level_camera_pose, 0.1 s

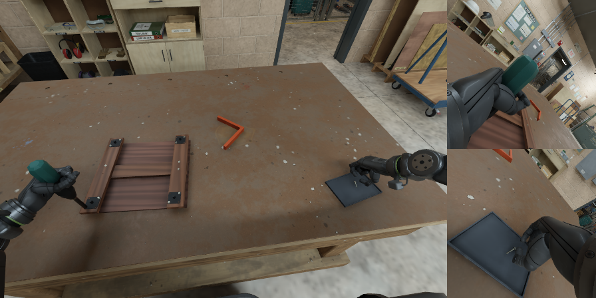R 438 563 359, -2 100 -3, -40 2 91, 4, tips 14 27 91, 15 52 91, 5 36 63, -8 34 55, -18 33 50. L -355 404 277, 93 2 38, 37 5 -93, 0, tips 12 -37 97, 18 -22 94, 6 -33 65, -8 -32 64, -19 -31 62. Base. Camera 587, 0 75 66, 100 0 0
R609641340498600497460502591004t500500500i500500500m500500500r500500500l500500500 L411601319593502538537505407000t500500500i500500500m500500500r500500500l500500500 B500500500

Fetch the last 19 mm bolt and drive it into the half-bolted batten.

R609641341500600499441500581004t500501499i500499500m500500499l500501499 L411602319593500538538505407000t512481492i503516485m500499494r500498491l501498488
